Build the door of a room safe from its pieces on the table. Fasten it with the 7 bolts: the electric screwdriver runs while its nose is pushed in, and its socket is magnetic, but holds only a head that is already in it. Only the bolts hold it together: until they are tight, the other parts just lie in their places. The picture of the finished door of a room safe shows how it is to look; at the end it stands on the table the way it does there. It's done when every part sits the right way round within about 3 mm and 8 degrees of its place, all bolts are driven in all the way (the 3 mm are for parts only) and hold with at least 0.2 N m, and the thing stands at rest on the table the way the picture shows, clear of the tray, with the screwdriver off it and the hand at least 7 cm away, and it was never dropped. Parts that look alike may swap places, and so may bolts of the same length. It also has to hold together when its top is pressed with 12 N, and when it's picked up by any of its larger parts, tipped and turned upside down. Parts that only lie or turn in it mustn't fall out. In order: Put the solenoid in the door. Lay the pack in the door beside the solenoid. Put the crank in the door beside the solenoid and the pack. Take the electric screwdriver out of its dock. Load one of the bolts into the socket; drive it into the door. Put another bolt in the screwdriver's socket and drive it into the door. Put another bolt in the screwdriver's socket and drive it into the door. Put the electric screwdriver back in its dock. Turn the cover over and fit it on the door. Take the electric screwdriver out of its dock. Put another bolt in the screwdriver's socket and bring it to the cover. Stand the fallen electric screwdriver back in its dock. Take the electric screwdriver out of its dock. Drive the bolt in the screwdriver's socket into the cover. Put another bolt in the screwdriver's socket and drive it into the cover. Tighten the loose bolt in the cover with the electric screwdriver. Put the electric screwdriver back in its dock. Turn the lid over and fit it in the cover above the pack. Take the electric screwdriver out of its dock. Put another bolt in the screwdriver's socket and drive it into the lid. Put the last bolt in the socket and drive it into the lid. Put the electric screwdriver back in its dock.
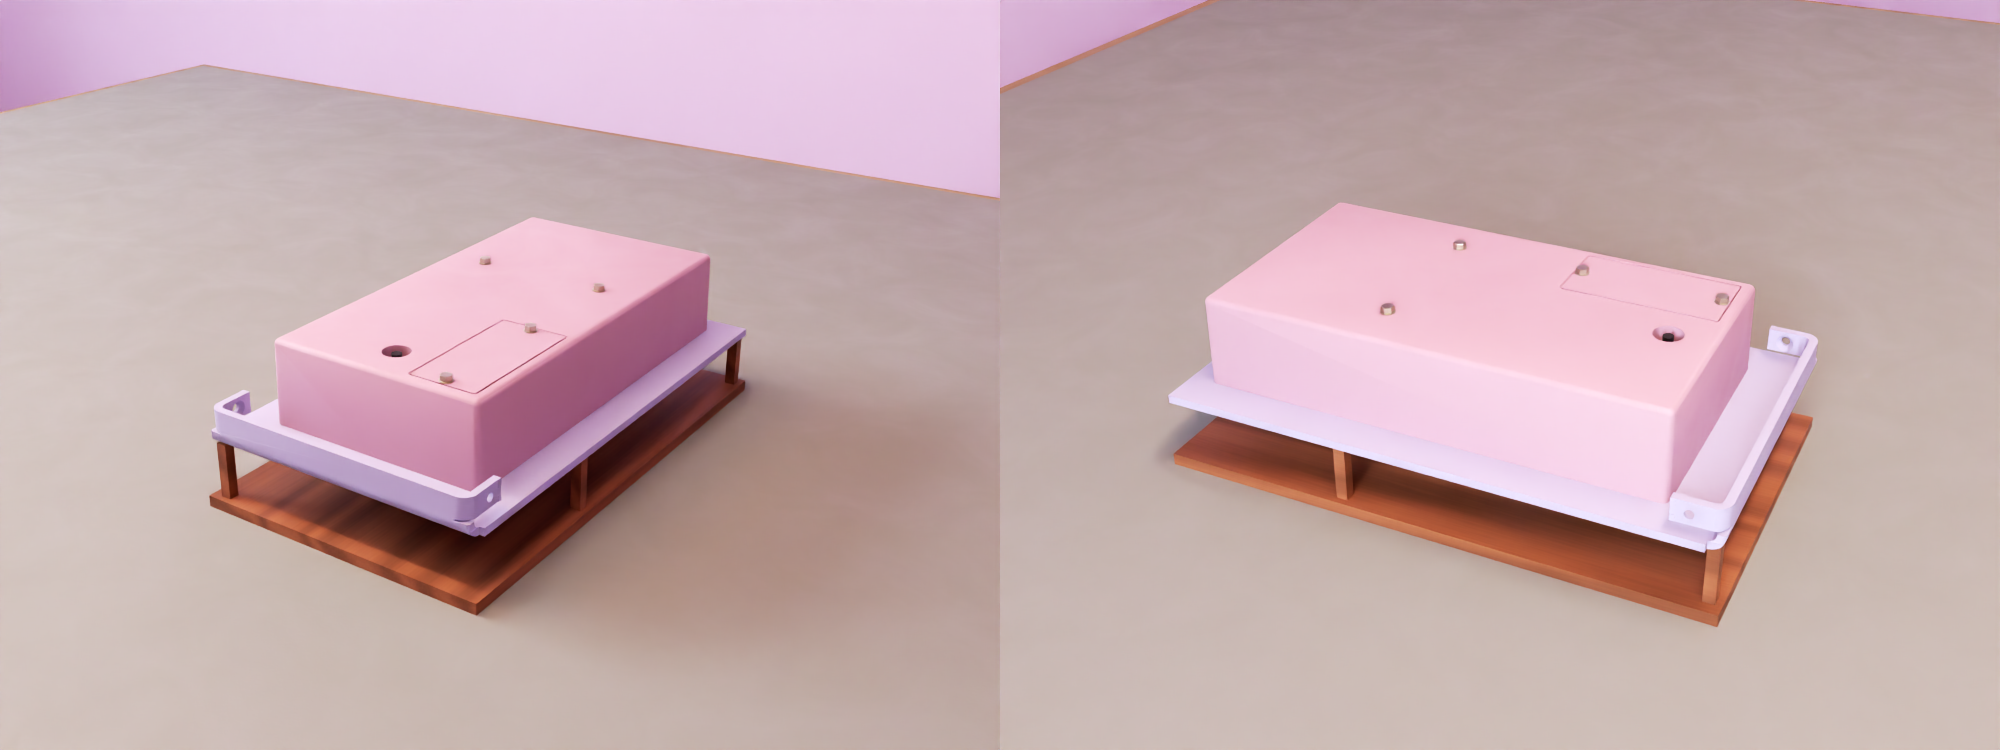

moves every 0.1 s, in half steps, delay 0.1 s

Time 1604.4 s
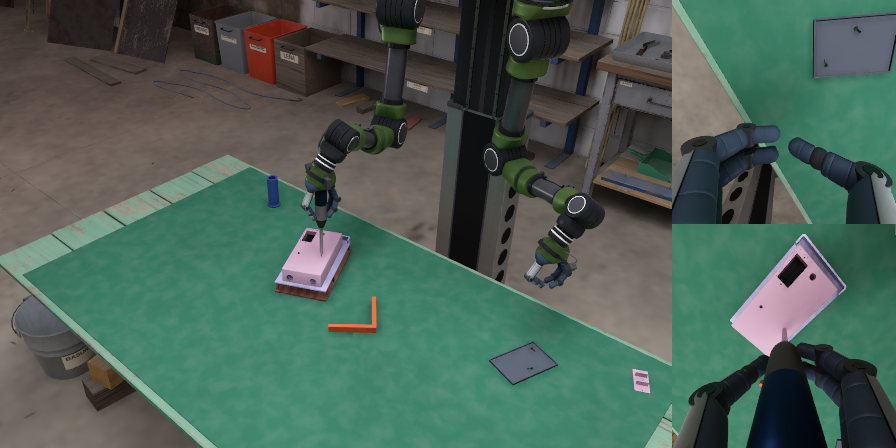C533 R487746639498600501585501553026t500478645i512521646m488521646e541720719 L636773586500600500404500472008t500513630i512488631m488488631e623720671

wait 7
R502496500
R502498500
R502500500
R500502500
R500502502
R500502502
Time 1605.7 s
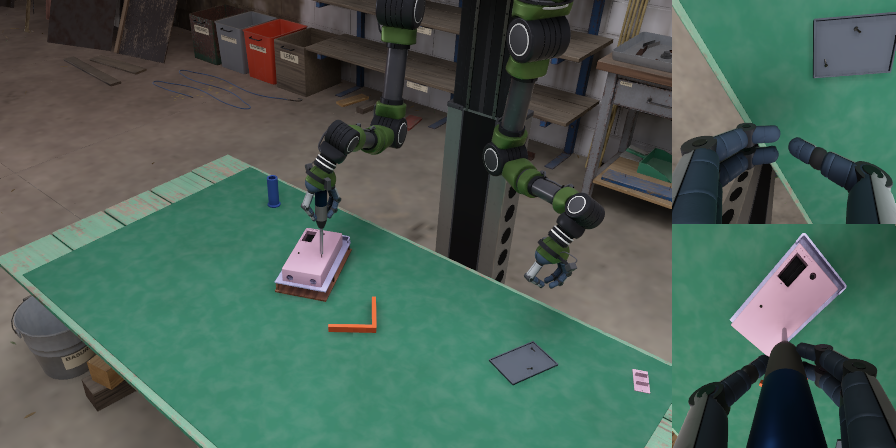C533 R487747639498600501585501553026t500478645i512521646m488521646e541720719 L636773586500600500404500472008t500513630i512488631m488488631e623720671

R500504502
R502506502
R502506502i500485495
R502508502
R502508502
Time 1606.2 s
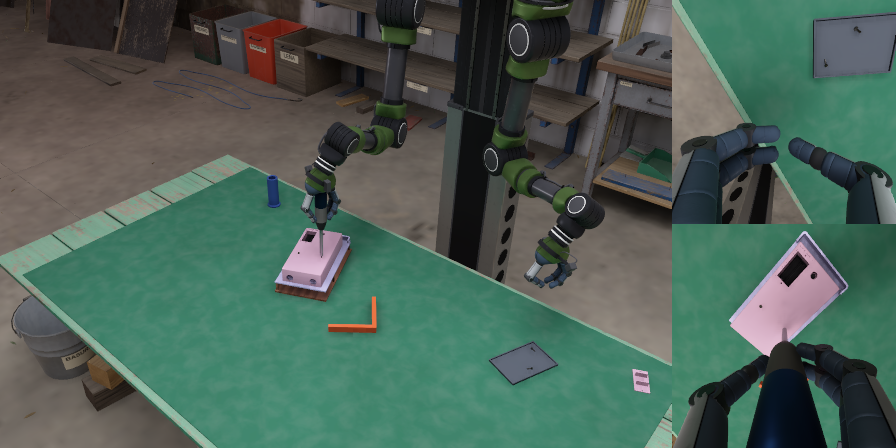C533 R487749639498600501585501553026t500478645i512521646m488521646e541720720 L636773586500600500404500472008t500513630i512488631m488488631e623720671

hold
R502496502
hold
R500496502
hold
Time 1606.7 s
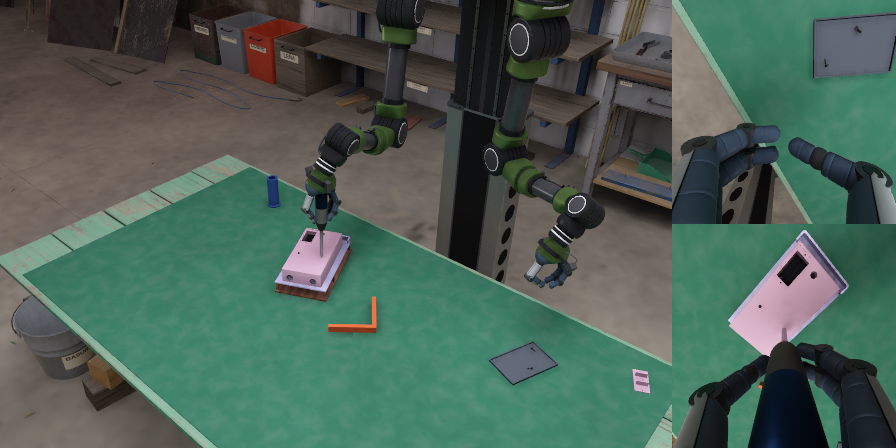C533 R487749639498600502585501553026t500478645i512521646m488521646e542720720 L636773586500600500404500472008t500513630i512488631m488488631e623720671

hold
hold
hold
hold
hold
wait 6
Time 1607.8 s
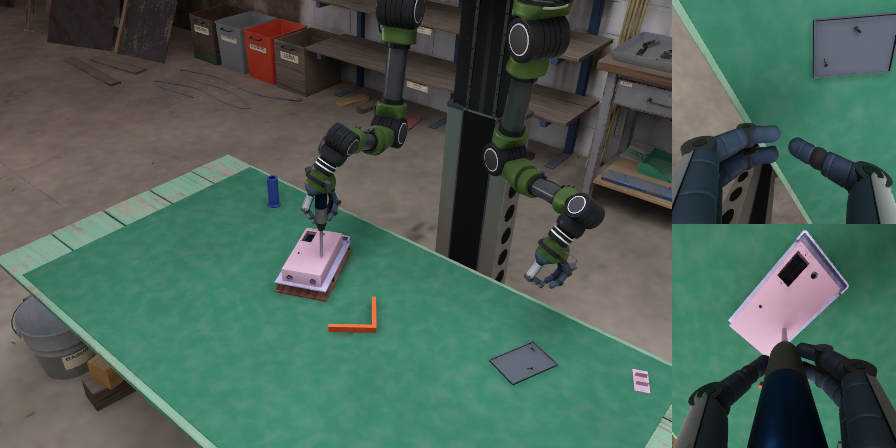C533 R487749639498600501585501553026t500478645i512521646m488521646e541720720 L636773586500600500404500472008t500513630i512488631m488488631e623720671

hold
hold
hold
hold
hold
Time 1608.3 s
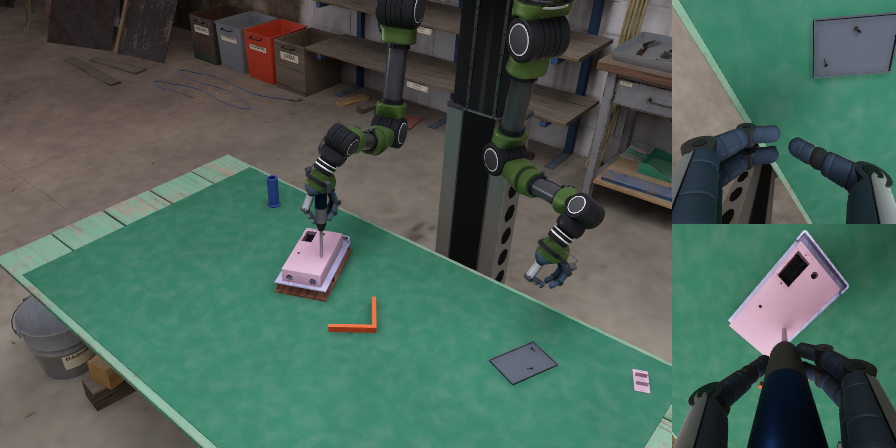C533 R487749639498600501585501553026t500478645i512521646m488521646e542720720 L636773586500600500404500472008t500513630i512488631m488488631e623720671

hold
hold
hold
hold
hold
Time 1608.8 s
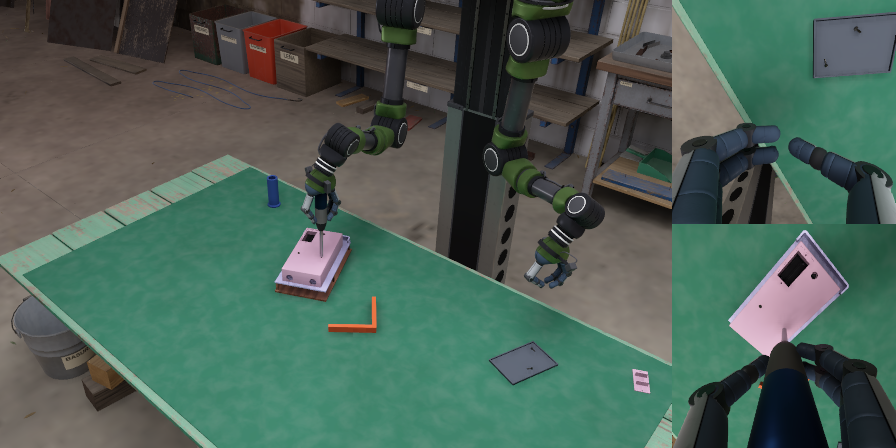C533 R487749639498600501585501553026t500478645i512521646m488521646e542720720 L636773586500600500404500472008t500513630i512488631m488488631e623720671

hold
hold
hold
hold
hold
Rm500483493
hold
hold
hold
hold
hold
hold
hold
hold
hold
hold
hold
hold
hold
hold
hold
hold
hold
hold
hold
hold
hold
hold
hold
hold
hold
hold
hold
hold
hold
hold
hold
hold
hold
hold
hold
hold
Rm500483494
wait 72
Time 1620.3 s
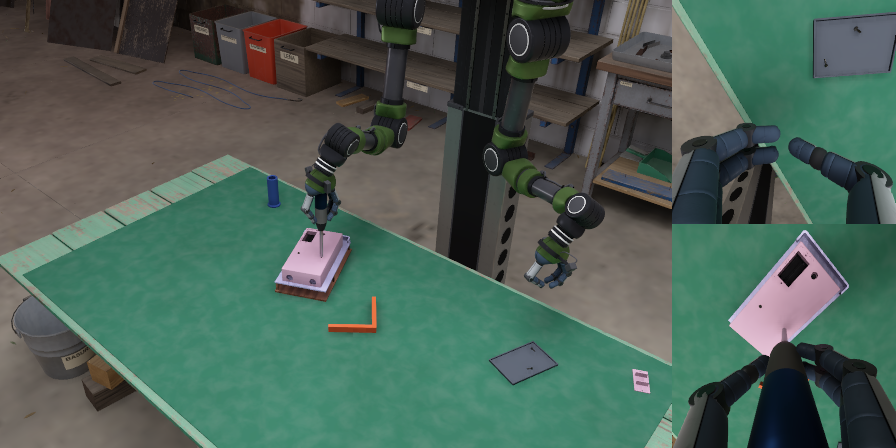C533 R487749639498600501585501553026t500478645i512521646m488521646e542720720 L636773586500600500404500472008t500513630i512488631m488488631e623720671

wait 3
R502494502
R502492502
R502488502i500484494
hold
hold
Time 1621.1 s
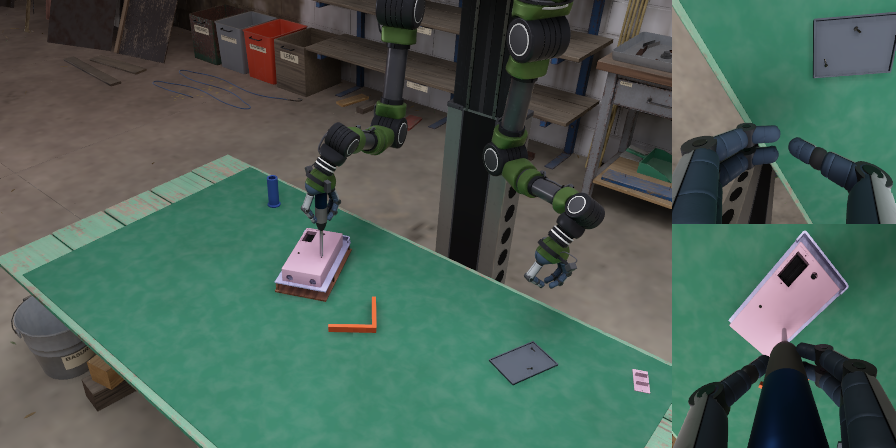C533 R487748639498600501585501553026t500478645i512521646m488521646e541720720 L636773586500600500404500472008t500513630i512488631m488488631e623720671

hold
hold
hold
hold
hold
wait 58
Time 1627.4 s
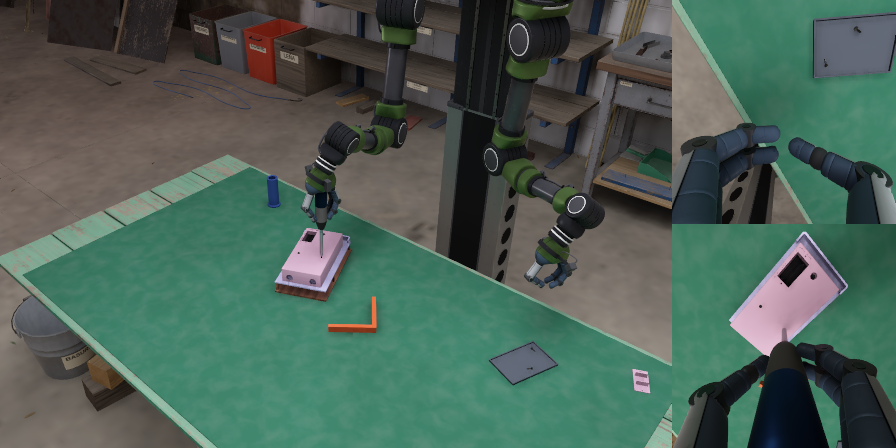C533 R487748639498600501585501553026t500478645i512521646m488521646e541720720 L636773586500600500404500472008t500513630i512488631m488488631e623720671

R500496502
hold
R500496500
hold
hold
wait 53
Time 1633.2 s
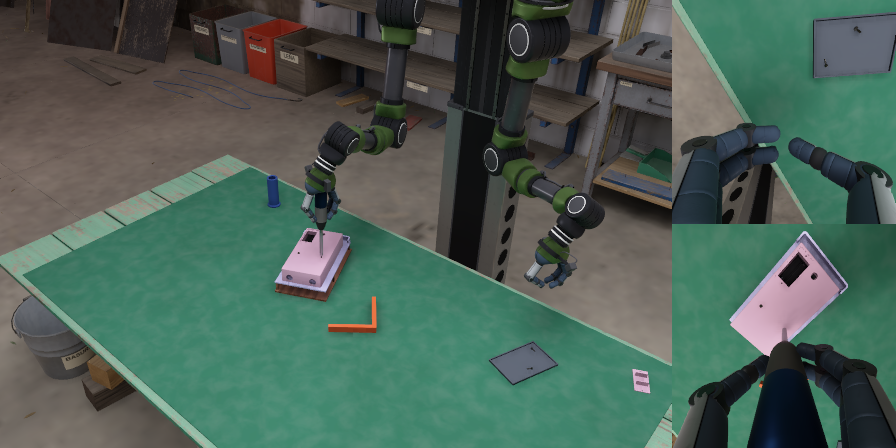C533 R487748639498600501585501553026t500478645i512521646m488521646e541720719 L636773586500600500404500472008t500513630i512488631m488488631e623720671

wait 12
R500496500
hold
hold
hold
hold
hold
hold
hold
hold
hold
hold
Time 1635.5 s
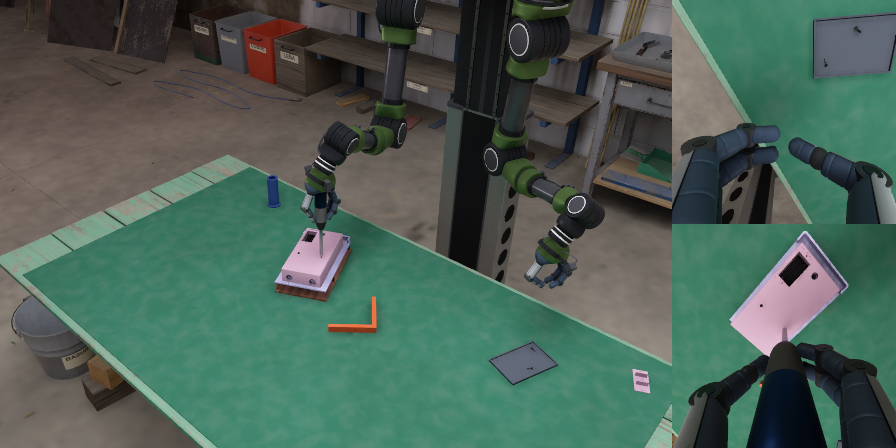C533 R487748639498600502585501553026t500478645i512521646m488521646e541720719 L636773586500600500404500472008t500513630i512488631m488488631e623720671

hold
hold
hold
hold
hold
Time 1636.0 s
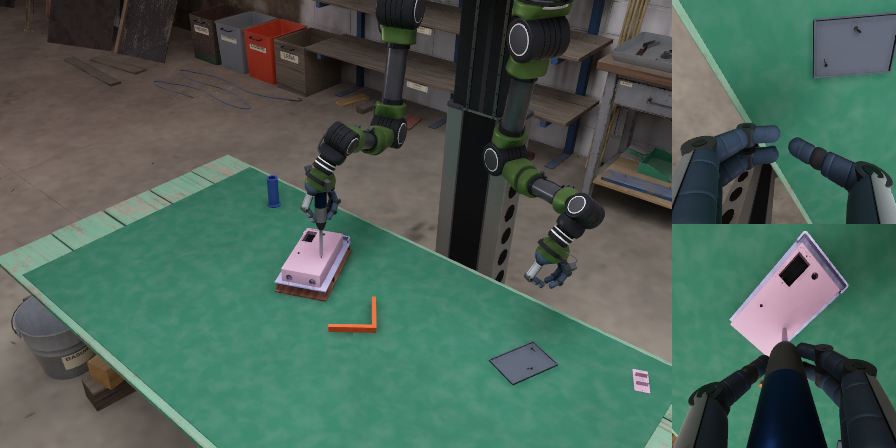C533 R487748639498600501585501553026t500478645i512521646m488521646e541720719 L636773586500600500404500472008t500513630i512488631m488488631e623720671

hold
hold
hold
hold
hold
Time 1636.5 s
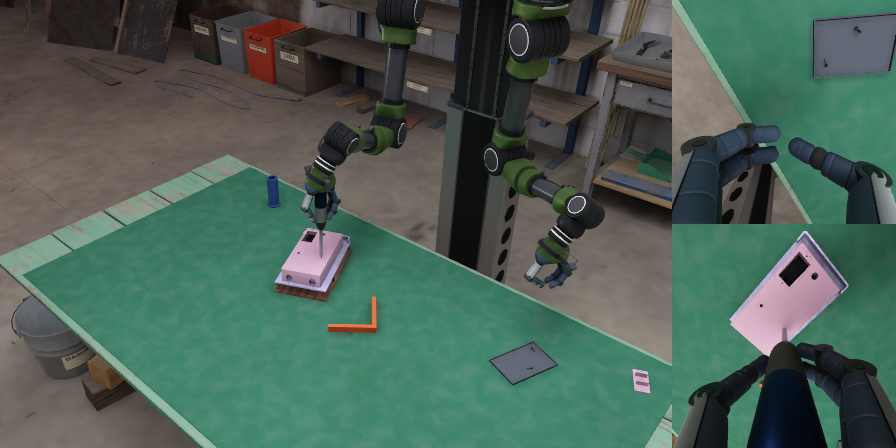C533 R487748639498600501585501553026t500478645i512521646m488521646e541720719 L636773586500600500404500472008t500513630i512488631m488488631e623720671

hold
hold
hold
hold
hold
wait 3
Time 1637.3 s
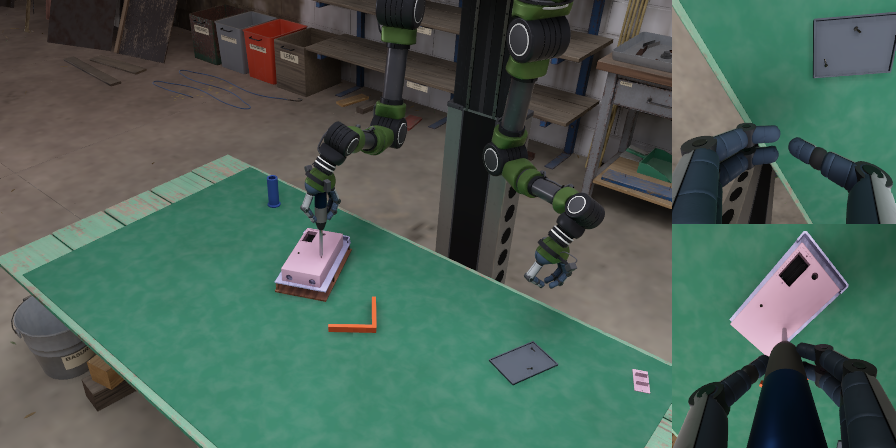C533 R487748639498600501585501553026t500478645i512521646m488521646e541720719 L636773586500600500404500472008t500513630i512488631m488488631e623720671

hold
hold
hold
hold
hold
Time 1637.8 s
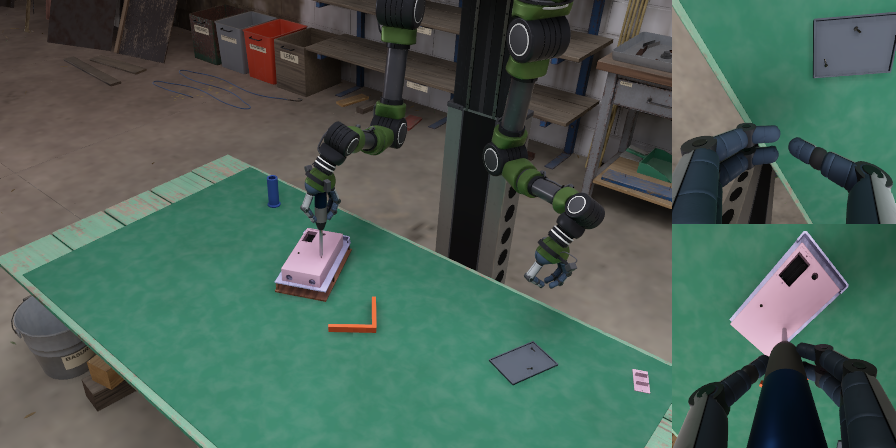C533 R487748639498600501585501553026t500478645i512521646m488521646e541720719 L636773586500600500404500472008t500513630i512488631m488488631e623720671

hold
hold
hold
hold
hold
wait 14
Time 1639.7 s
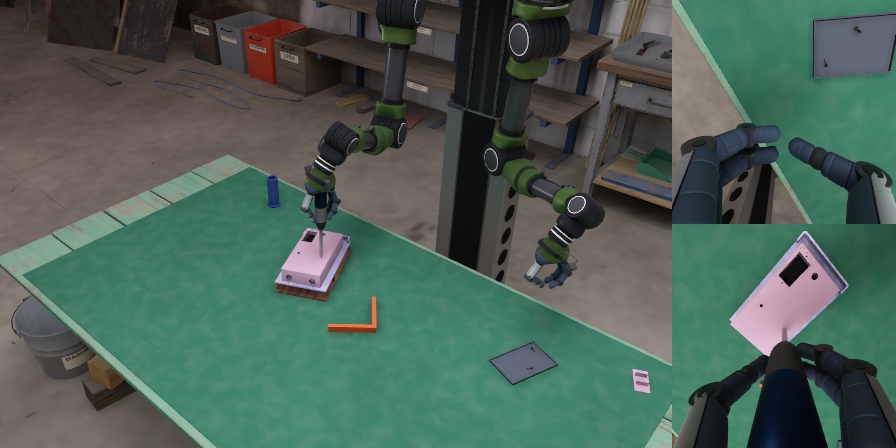C533 R487748639498600501585501553026t500478645i512521646m488521646e541720719 L636773586500600500404500472008t500513630i512488631m488488631e623720671

hold
hold
hold
hold
hold
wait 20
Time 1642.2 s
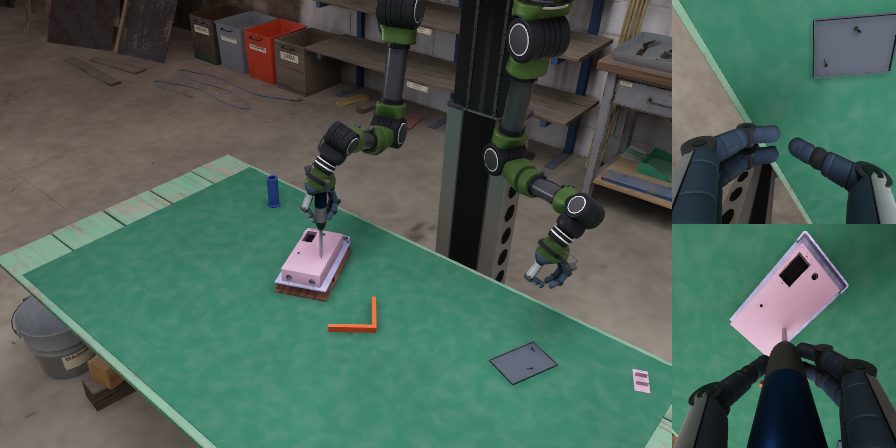C533 R487748639498600501585501553026t500478645i512521646m488521646e541720719 L636773586500600500404500472008t500513630i512488631m488488631e623720671

hold
hold
hold
hold
hold
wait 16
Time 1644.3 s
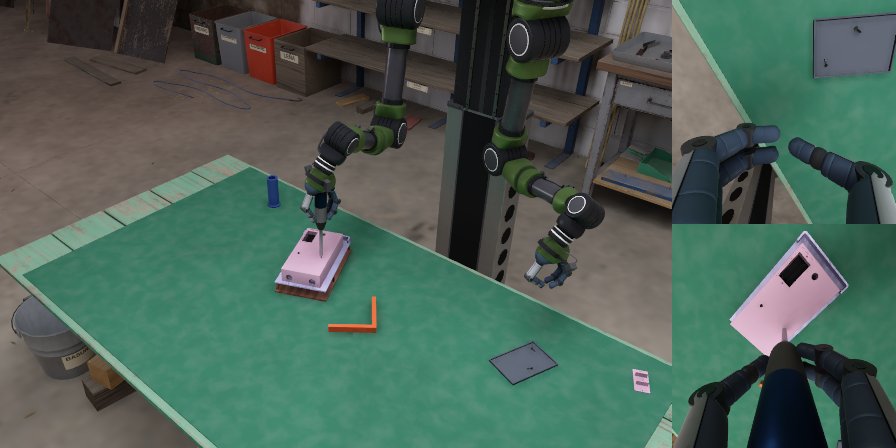C533 R487748639498600501585501553026t500478645i512521646m488521646e541720719 L636773586500600500404500472008t500513630i512488631m488488631e623720671

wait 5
R501496504
R501498504
hold
R502502502
R502504502
R502506502
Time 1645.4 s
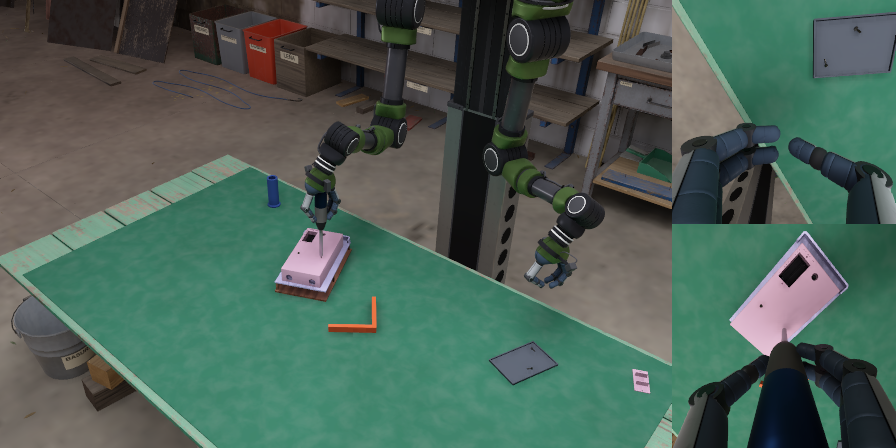C533 R487748639498600501585501553026t500478645i512521646m488521646e541720719 L636773586500600500404500472008t500513630i512488631m488488631e623720671

R502506502
R502504502
hold
R502496502
hold
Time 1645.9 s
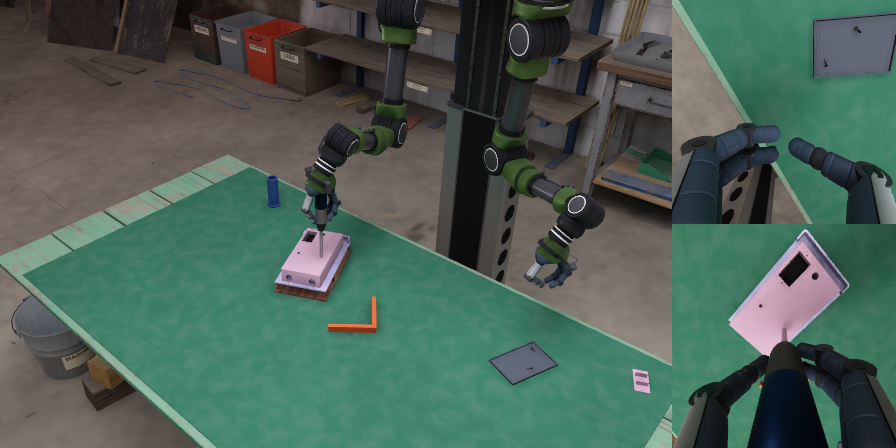C533 R487749639498600501585501553026t500478645i512521646m488521646e541720720 L636773586500600500404500472008t500513630i512488631m488488631e623720671

R500496502
hold
hold
hold
hold
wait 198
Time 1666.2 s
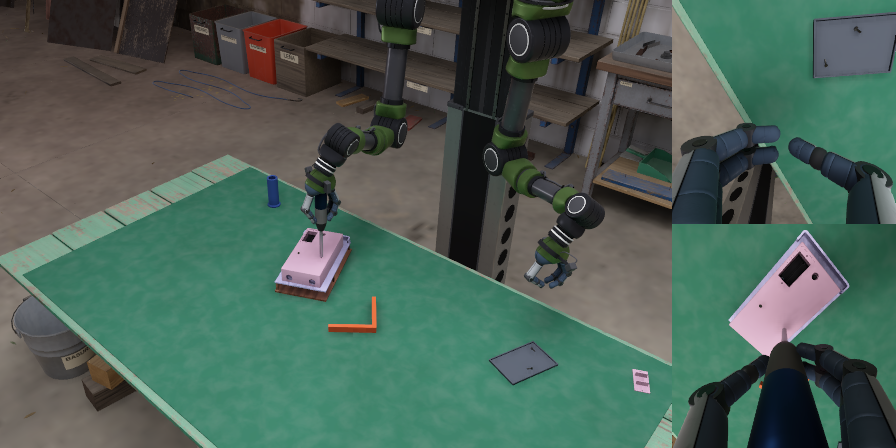C533 R487749639498600501585501553026t500478645i512521646m488521646e541720720 L636773586500600500404500472008t500513630i512488631m488488631e623720671

hold
hold
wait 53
R502494502
R502492502
R502490502
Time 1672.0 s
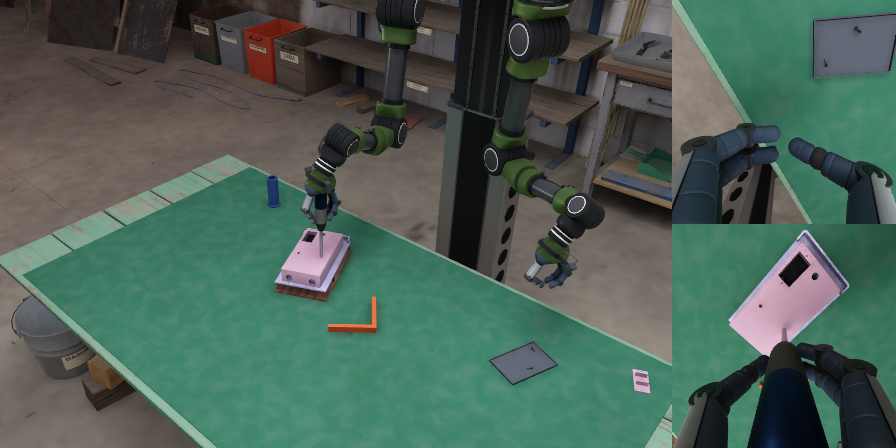C533 R487749639498600501585501553026t500478645i512521646m488521646e541720720 L636773586500600500404500472008t500513630i512488631m488488631e623720671

R502490502
hold
R501494504
hold
R503496507
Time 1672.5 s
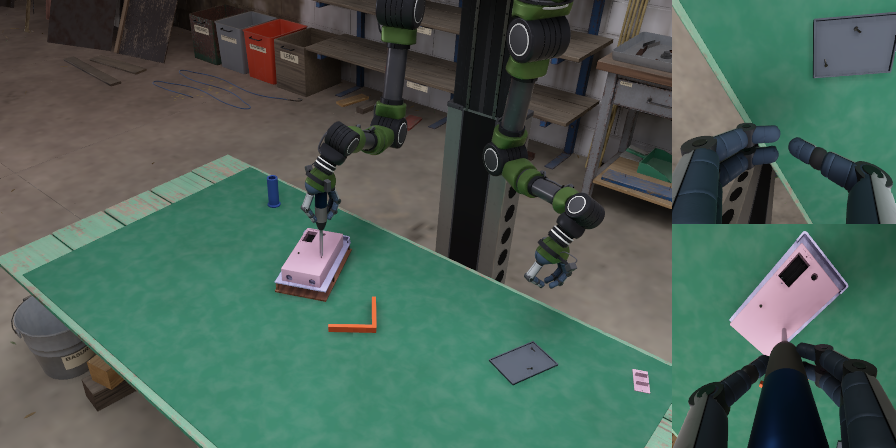C533 R487748639498600501585501553026t500478645i512521646m488521646e541720720 L636773586500600500404500472008t500513630i512488631m488488631e623720671

hold
hold
hold
hold
hold
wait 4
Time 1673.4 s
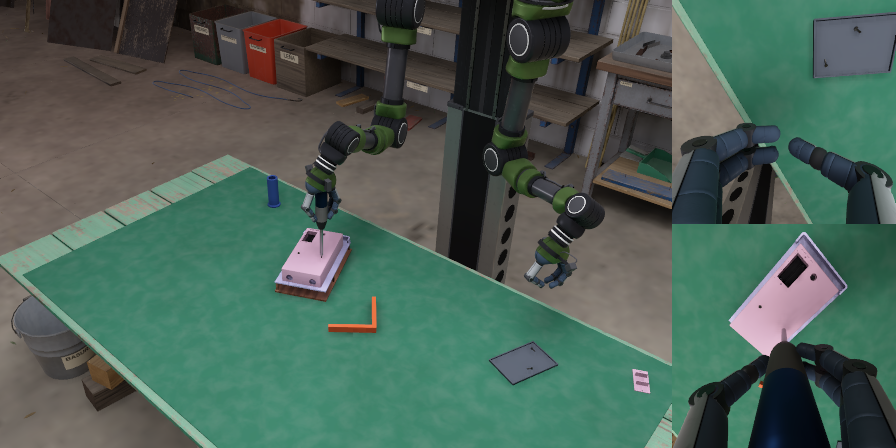C533 R487748639498600501585501553026t500478645i512521646m488521646e542721720 L636773586500600500404500472008t500513630i512488631m488488631e623720671

hold
hold
hold
hold
hold
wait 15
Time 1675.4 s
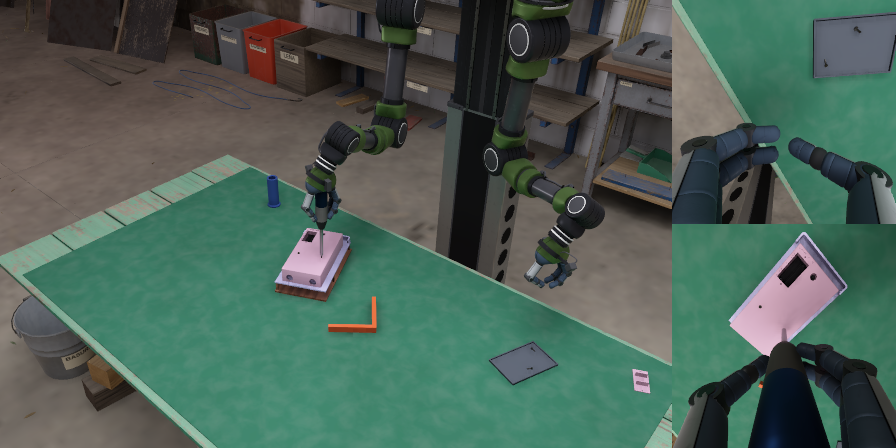C533 R487748639498600501585501553026t500478645i512521646m488521646e542721720 L636773586500600500404500472008t500513630i512488631m488488631e623720671

hold
hold
hold
hold
hold
hold
hold
hold
hold
hold
hold
hold
hold
Ri500483494
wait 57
R500496500
hold
R500498500
hold
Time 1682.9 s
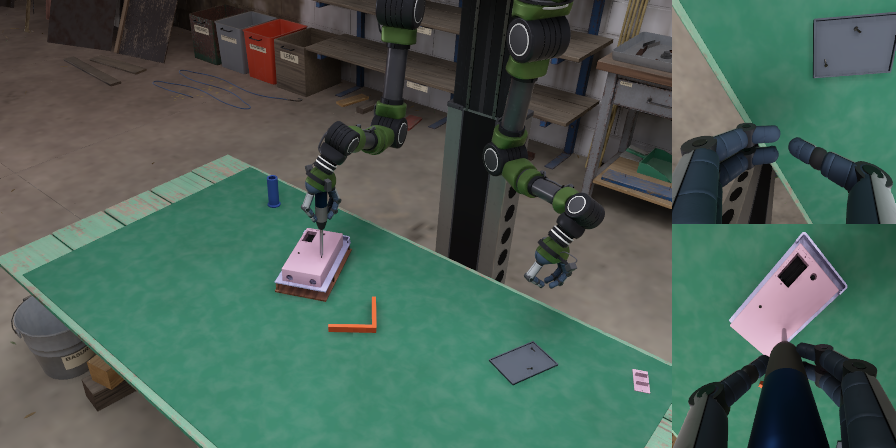C533 R487748639498600501585501553026t500478645i512521646m488521646e541720720 L636773586500600500404500472008t500513630i512488631m488488631e623720671

R502500500
hold
R502500502
R502500502
hold
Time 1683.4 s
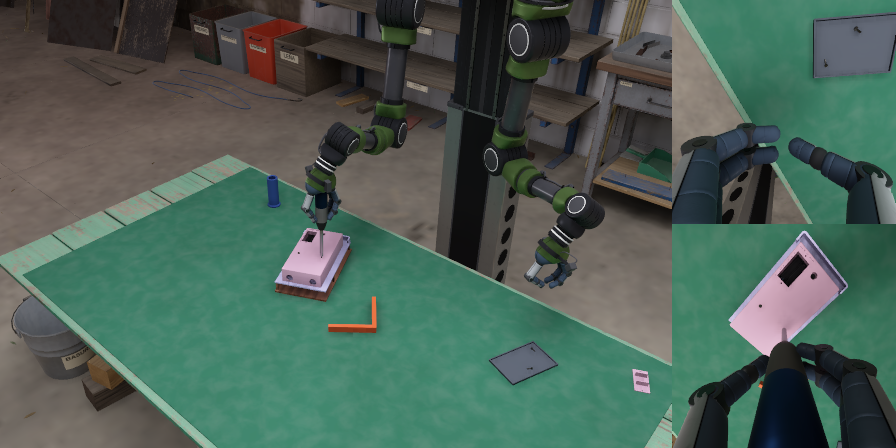C533 R487748639498600501585501553026t500478645i512521646m488521646e542720720 L636773586500600500404500472008t500513630i512488631m488488631e623720671

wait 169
R500496502
hold
R500494502
R500496502
R500498502
R502502502
R502504502
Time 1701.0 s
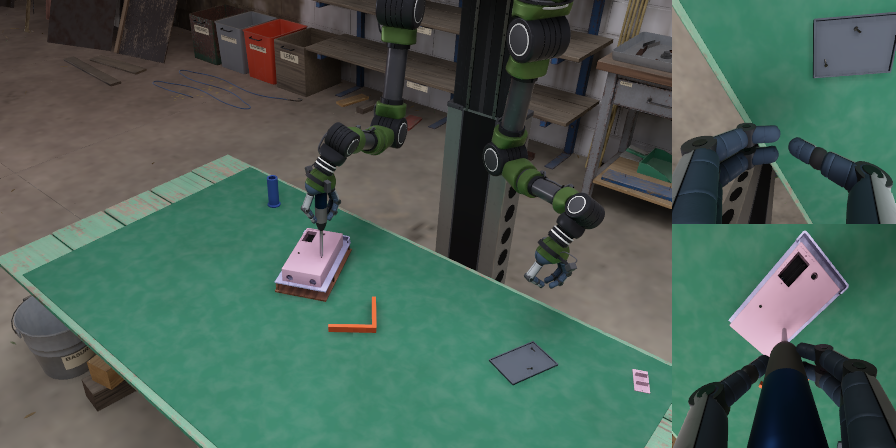C533 R487749639498600501585501553026t500478645i512521646m488521646e541720720 L636773586500600500404500472008t500513630i512488631m488488631e623720671

R501506504
hold
R502496502
hold
hold
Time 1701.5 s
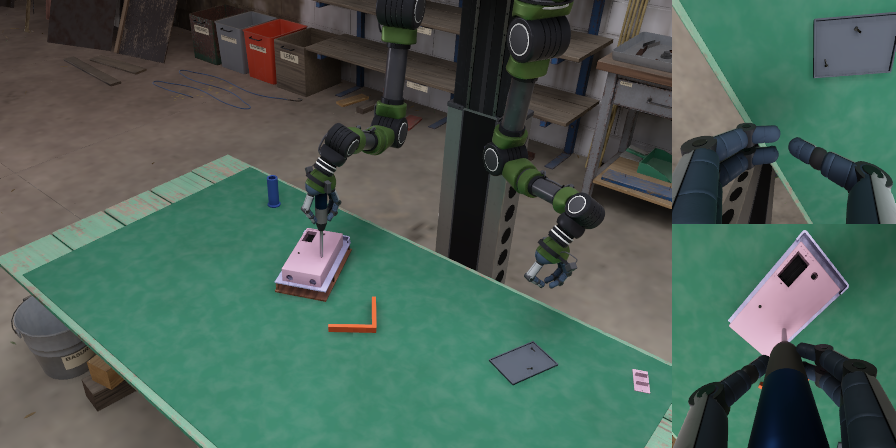C533 R487749639498600501585501553026t500478645i512521646m488521646e542720720 L636773586500600500404500472008t500513630i512488631m488488631e623720671

hold
hold
hold
hold
hold
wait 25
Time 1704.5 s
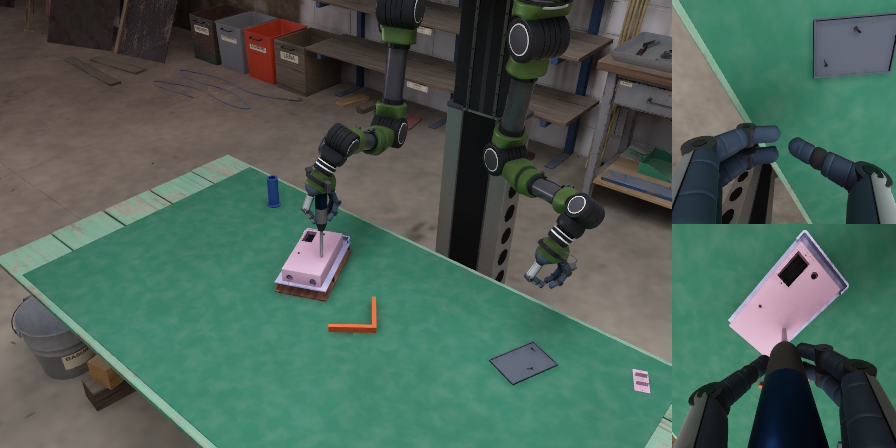C533 R487749639498600501585501553026t500478645i512521646m488521646e542720720 L636773586500600500404500472008t500513630i512488631m488488631e623720671

hold
hold
hold
hold
hold
hold
Rm500484495
hold
Ri500483493m500484494
Rt500519493
hold
hold
hold
hold
hold
hold
hold
hold
hold
hold
hold
hold
hold
hold
hold
hold
hold
hold
hold
hold
hold
hold
hold
hold
Ri500483494
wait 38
Rm500483494
hold
hold
Rt500520493
hold
hold
hold
hold
hold
hold
hold
hold
hold
hold
hold
Ri500484494
hold
hold
hold
hold
hold
hold
hold
hold
hold
hold
hold
hold
hold
hold
hold
hold
hold
hold
hold
hold
hold
hold
hold
Rt500520492
hold
hold
hold
hold
hold
hold
hold
hold
hold
hold
hold
hold
hold
hold
hold
hold
hold
hold
hold
hold
hold
hold
R500498502
R500502502
R500504502
R502506502
R502508502
hold
R499508504
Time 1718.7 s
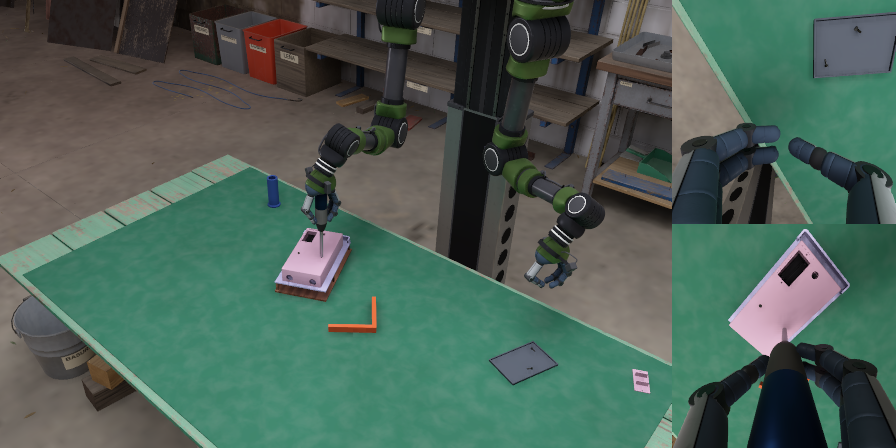C533 R487750639498600501585501553026t500478645i512521646m488521646e542720720 L636773586500600500404500472008t500513630i512488631m488488631e623720671

R499508504
hold
R501508504
hold
hold
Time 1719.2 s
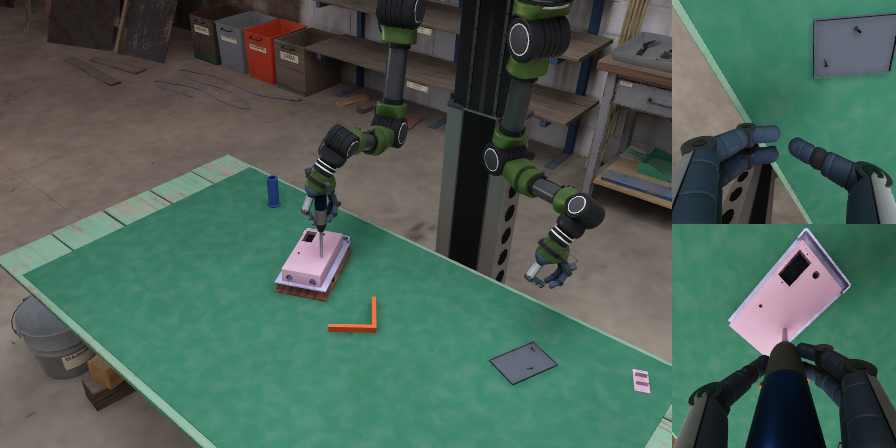C533 R487750639498600501585501553026t500478645i512521645m488521646e542720720 L636773586500600500404500472008t500513630i512488631m488488631e623720671

hold
hold
hold
hold
hold
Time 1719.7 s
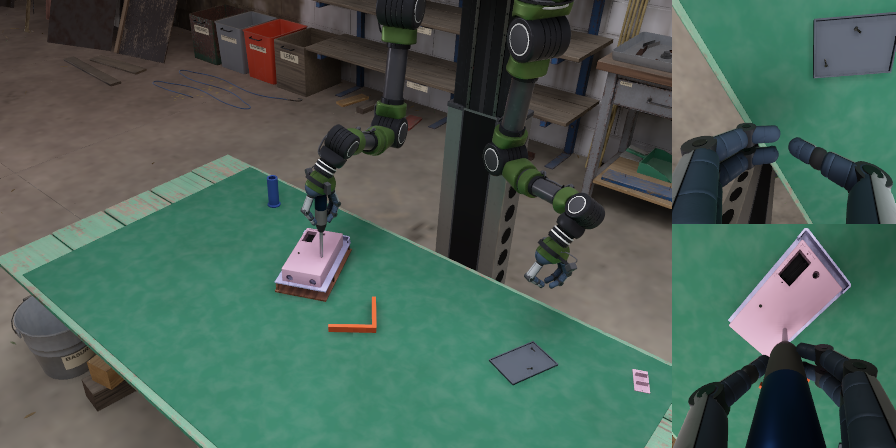C533 R487750639498600501585501553026t500478645i512521645m488521646e542721720 L636773586500600500404500472008t500513630i512488631m488488631e623720671

hold
hold
hold
hold
hold
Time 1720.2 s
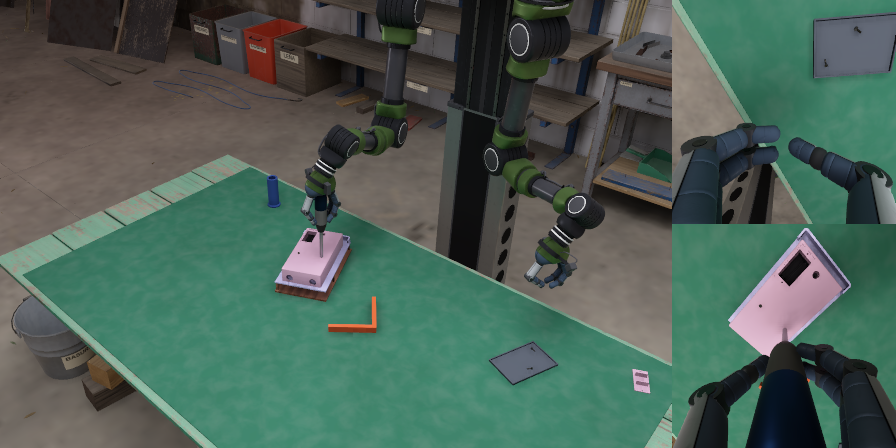C533 R487750639498600501585501553026t500478645i512521645m488521646e542721720 L636773586500600500404500472008t500513630i512488631m488488631e623720671

hold
hold
hold
R501512504
R501520504
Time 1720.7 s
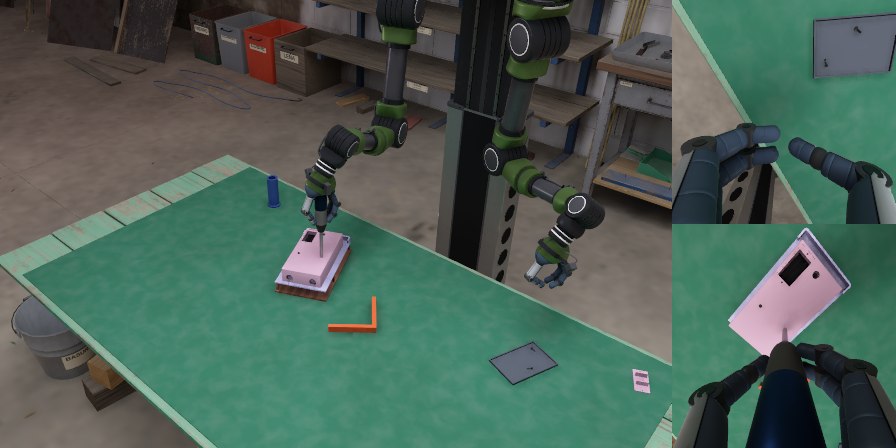C533 R487751639498600501585501553026t500478645i512521645m488521646e542721720 L636773586500600500404500472008t500513630i512488631m488488631e623720671

R501526504
R501526504
R501526504
R501526504t500521491i500485496m500485495
hold
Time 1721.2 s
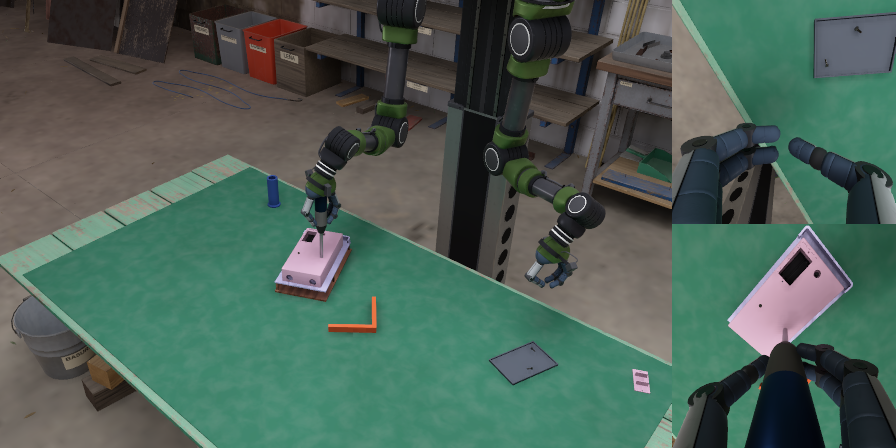C533 R487751639498600501585502553026t500478644i512521645m488521645e542720720 L637773586499600500404499472008t500513630i512488631m488488631e623720671

R501526504
R501526504t500521492
hold
R501528504
hold
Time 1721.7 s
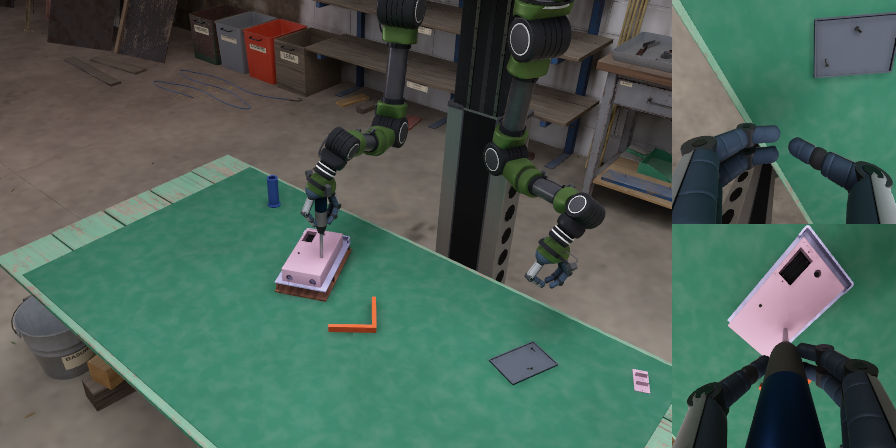C533 R487752639498600501585502553026t500479644i512521645m488521645e542721720 L637773586499600500404499472008t500513630i512488631m488488631e623720671

hold
hold
hold
R501528506
hold
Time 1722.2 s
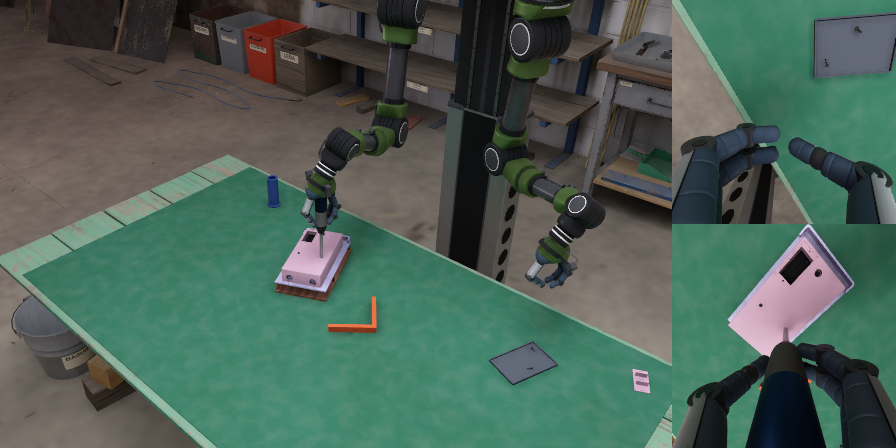C533 R487752638498600501585502553026t500479644i512522645m488521645e542721720 L637773586499600500404499472008t500513630i512488631m488488631e623720671

hold
hold
R501530506
hold
hold
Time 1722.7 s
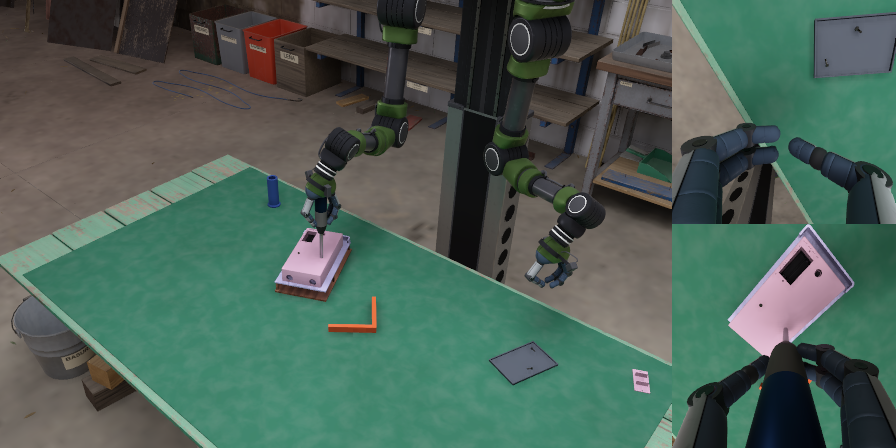C533 R487752638498600501585502553026t500479644i512522645m488521645e542721720 L637773586499600500404499472008t500513630i512488631m488488631e623720671

hold
hold
hold
hold
hold
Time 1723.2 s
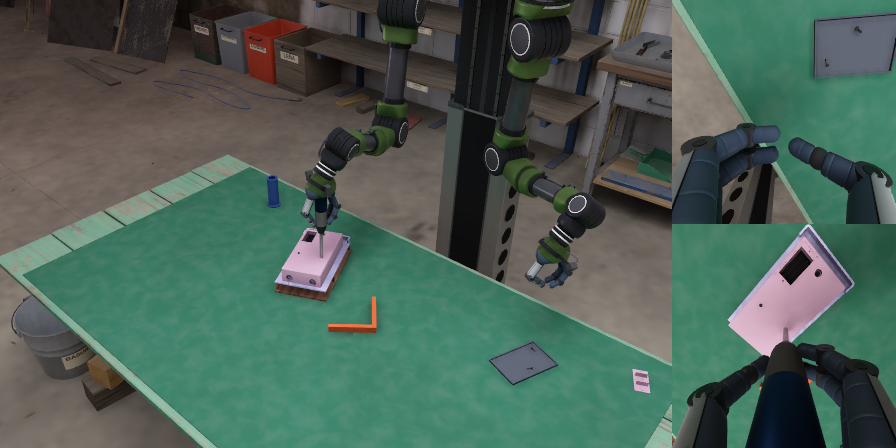C533 R487752638498600501585502553026t500479644i512522645m488521645e542721720 L637773586499600500404499472008t500513630i512488631m488488631e623720671

hold
hold
hold
hold
hold
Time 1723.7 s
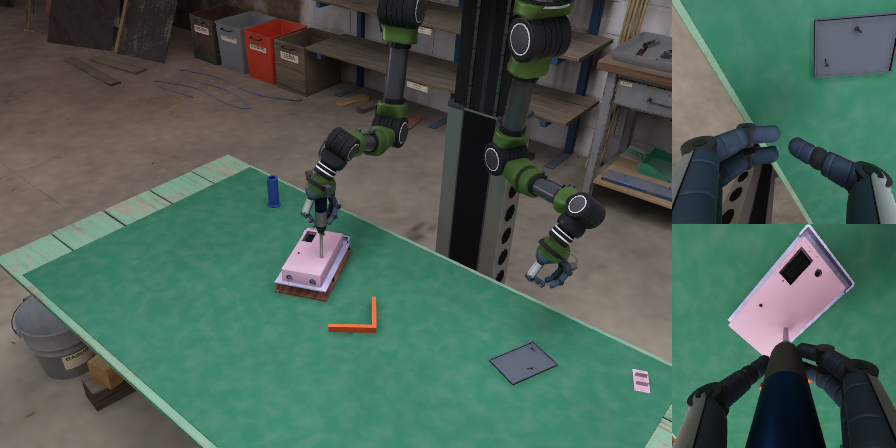C533 R487752638498600501585502553026t500479644i512522645m488521645e542721720 L637773586499600500404499472008t500513630i512488631m488488631e623720671

hold
hold
hold
hold
hold
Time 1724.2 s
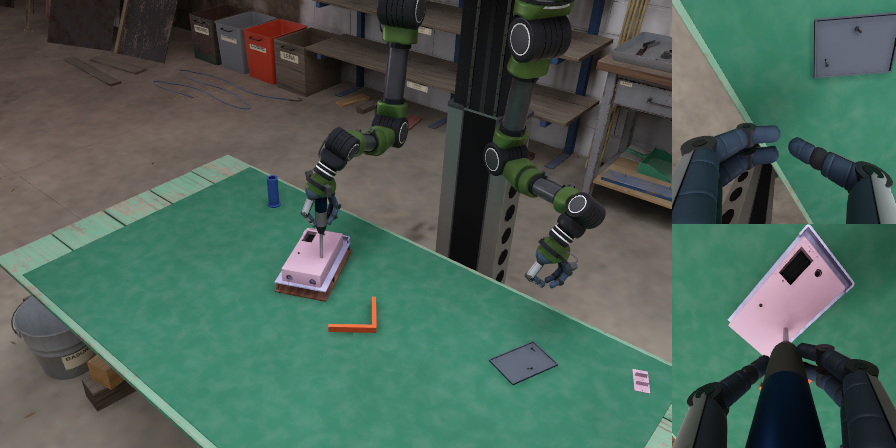C533 R487752638498600501585502553026t500479644i512522645m488521645e542721720 L637773586499600500404499472008t500513630i512488631m488488631e623720671

hold
hold
hold
hold
hold
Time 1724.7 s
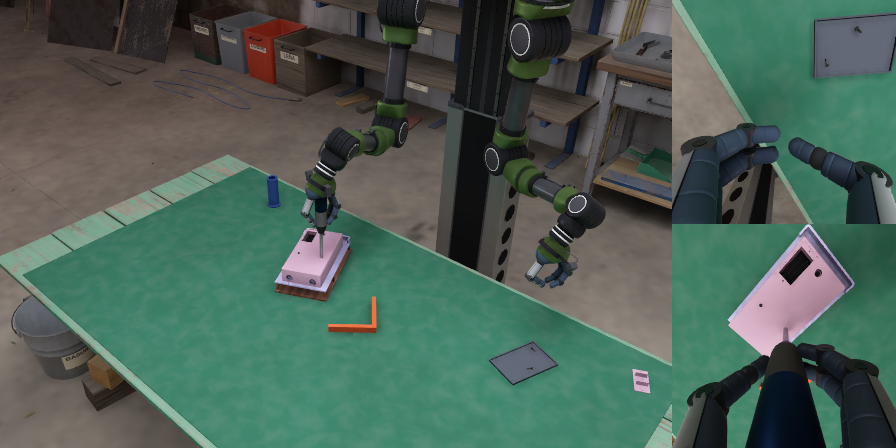C533 R487752638498600501585502553026t500479644i512522645m488521645e542721720 L637773586499600500404499472008t500513630i512488631m488488631e623720671

hold
hold
hold
hold
hold
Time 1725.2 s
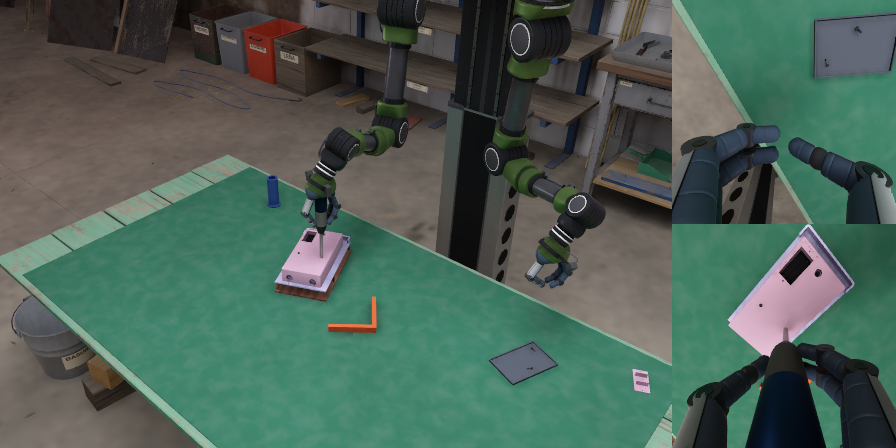C533 R487752638498600501585502553026t500479644i512522645m488521645e542721720 L637773586499600500404499472008t500513630i512488631m488488631e623720671

hold
hold
hold
hold
hold
